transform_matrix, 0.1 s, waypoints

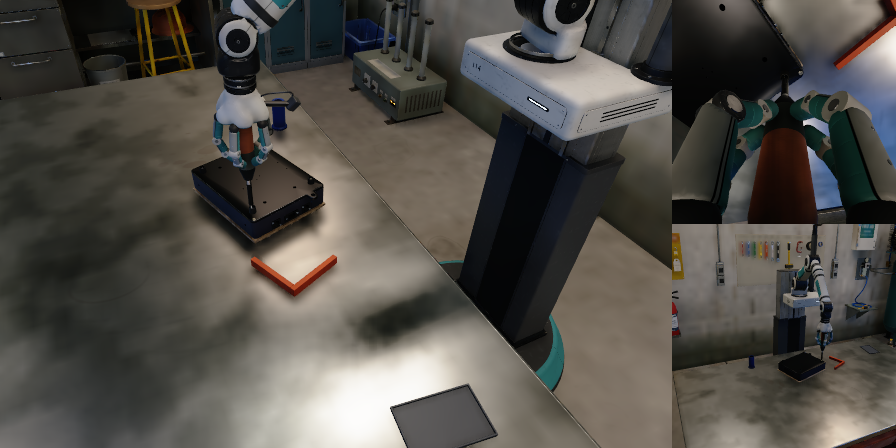R 661 -125 212, 2 -2 -100, 96 27 1, 30, tips 0 -22 146, 22 -7 145, 14 19 146, -14 19 146, -22 -7 146. Base. Camera 874 729 773, -34 -68 -65, -90 43 2
matrix: -0.274 0.962 0.019 0.661 0.961 0.274 -0.017 -0.125 -0.022 0.013 -1.000 0.212; gripper: 0.030; thumb: 0.000 -0.022 0.146; index: 0.022 -0.007 0.145; middle: 0.014 0.019 0.146; ring: -0.014 0.019 0.146; little: -0.022 -0.007 0.146
base: 0.000 0.000 0.000

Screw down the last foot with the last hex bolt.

matrix: -0.502 0.865 0.023 0.660 0.865 0.502 -0.012 -0.126 -0.022 0.013 -1.000 0.214; gripper: 0.015; thumb: -0.003 0.000 0.134; index: -0.001 0.000 0.131; middle: -0.006 -0.005 0.126; ring: 0.003 -0.010 0.125; little: 0.009 0.005 0.124
base: 0.000 0.000 -0.001
